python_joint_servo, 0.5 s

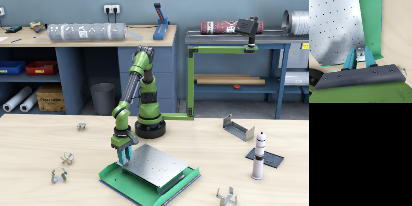R joints -10 26 -20 102 -6 64 93, 415 -48 102, -1 0 -100, 82 -58 -1, 27. Camera 1553 246 907, -90 -13 -42, -12 99 -4
arm.servo_j([-0.167, 0.461, -0.354, 1.778, -0.113, 1.113, 1.618])
arm.gripper.move(0.027)

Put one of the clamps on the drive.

arm.servo_j([-0.166, 0.467, -0.353, 1.784, -0.108, 1.102, 1.620])
arm.gripper.move(0.000)
